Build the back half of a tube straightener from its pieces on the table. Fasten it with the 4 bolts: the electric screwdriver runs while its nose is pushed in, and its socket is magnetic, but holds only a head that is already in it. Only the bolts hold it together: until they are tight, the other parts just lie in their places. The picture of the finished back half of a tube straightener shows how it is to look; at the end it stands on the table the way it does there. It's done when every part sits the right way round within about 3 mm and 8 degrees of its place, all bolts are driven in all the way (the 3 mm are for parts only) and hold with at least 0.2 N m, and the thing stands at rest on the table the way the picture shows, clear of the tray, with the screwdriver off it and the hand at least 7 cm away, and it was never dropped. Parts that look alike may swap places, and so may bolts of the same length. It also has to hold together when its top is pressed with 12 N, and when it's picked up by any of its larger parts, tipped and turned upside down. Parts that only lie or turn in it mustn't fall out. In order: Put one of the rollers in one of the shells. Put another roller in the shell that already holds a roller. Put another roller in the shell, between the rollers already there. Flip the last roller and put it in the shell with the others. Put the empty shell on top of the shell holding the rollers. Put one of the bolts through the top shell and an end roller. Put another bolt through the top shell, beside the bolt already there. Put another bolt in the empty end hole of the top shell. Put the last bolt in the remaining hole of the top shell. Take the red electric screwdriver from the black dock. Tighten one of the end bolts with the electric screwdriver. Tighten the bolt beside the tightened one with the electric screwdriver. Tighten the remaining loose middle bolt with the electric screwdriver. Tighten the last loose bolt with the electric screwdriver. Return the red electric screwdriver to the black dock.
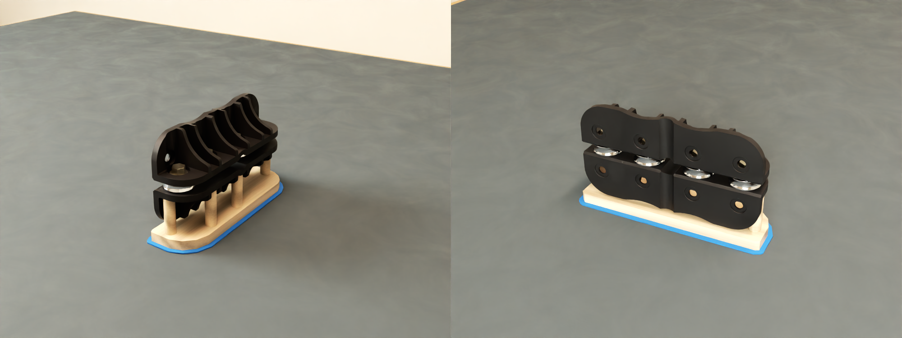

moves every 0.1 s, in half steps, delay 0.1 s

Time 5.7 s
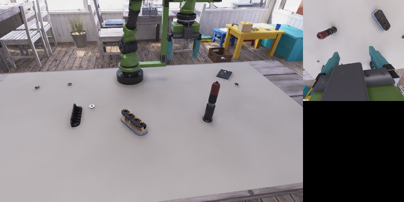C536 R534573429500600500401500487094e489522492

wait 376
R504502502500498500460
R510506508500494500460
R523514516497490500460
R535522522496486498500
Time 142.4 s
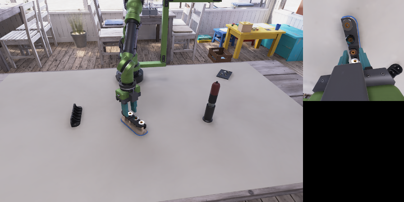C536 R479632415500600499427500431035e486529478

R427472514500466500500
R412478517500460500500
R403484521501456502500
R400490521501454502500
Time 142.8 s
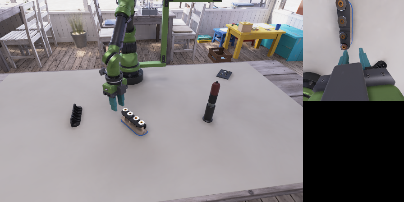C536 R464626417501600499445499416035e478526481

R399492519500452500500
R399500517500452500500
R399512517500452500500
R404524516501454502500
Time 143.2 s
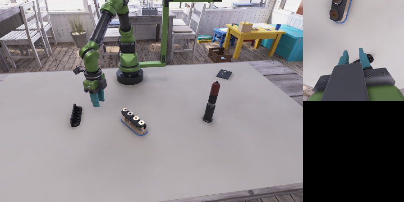C536 R443624421501600499477499403035e468525482

R408530515501458502500
R423532512500464500500
R439530511500472500500
R456526506498480501500e480514485
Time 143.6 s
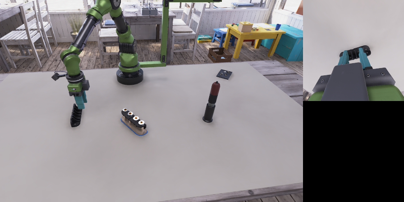C536 R423630425501600500508500400035e458528478

R469520505498486501500
R482510503500492500500
R491504501
hold
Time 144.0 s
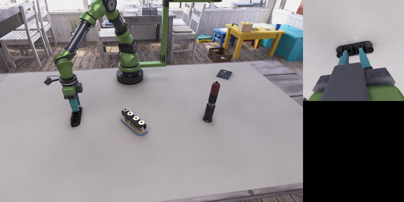C536 R416635426501600500519500402035e454531475

hold
hold
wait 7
R500506500
R500516500
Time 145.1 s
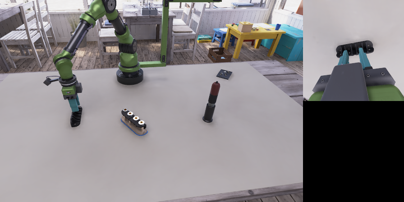C536 R416635426500600500519500402035e454531475

R500528500
R499536498
R499534498
R500526500
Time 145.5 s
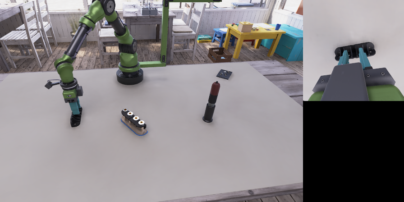C536 R416640426501600500519500402035e453533473

R501520502
R500514500
R500508500
hold
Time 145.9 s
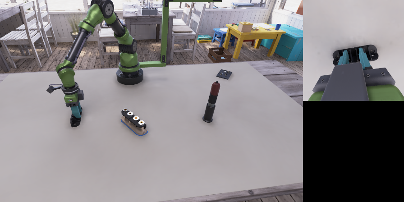C536 R416645426501600500519500402035e452535471

hold
R500500500500500500466
hold
hold
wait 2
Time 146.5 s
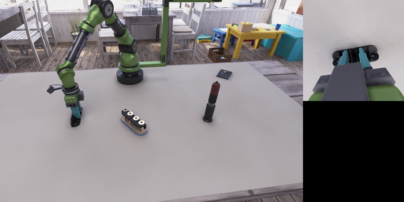C536 R416645426500600500519500402024e452535471

hold
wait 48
R500498500
R500490500500502500500
R504480499500508500500
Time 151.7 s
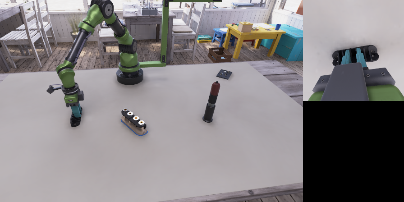C536 R416645426501600500519500402021e452535471

R520472493500522500500
R536470492500540500500
R552472488500558500500
R563474485500572500500
